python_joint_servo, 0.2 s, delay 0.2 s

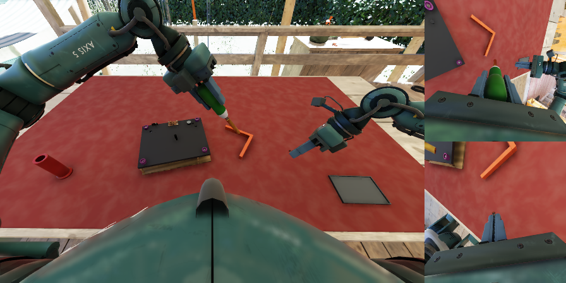R joints 73 81 -77 121 -71 71 -4, 360 -257 117, 0 48 -88, 64 -68 -37, 2. L joints 88 32 -68 106 -77 77 59, 422 -4 260, 1 -57 -82, -26 -79 55, 34. Torso joints 312. Base. Head 0 50. Camera 107 0 476, 64 0 -77, 0 -100 0
right.servo_j([1.281, 1.411, -1.351, 2.110, -1.246, 1.233, -0.077])
right.gripper.move(0.002)
left.servo_j([1.534, 0.565, -1.191, 1.843, -1.340, 1.337, 1.032])
left.gripper.move(0.034)
torso.move(0.312)
base.move(0.000, 0.000, 0.000)
head.move(0.000, 0.872)

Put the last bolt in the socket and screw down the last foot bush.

right.servo_j([1.235, 1.176, -1.306, 2.038, -1.218, 1.097, -0.482])
right.gripper.move(0.000)
left.servo_j([1.528, 0.568, -1.193, 1.847, -1.344, 1.332, 1.030])
left.gripper.move(0.001)
torso.move(0.315)
head.move(0.000, 0.871)
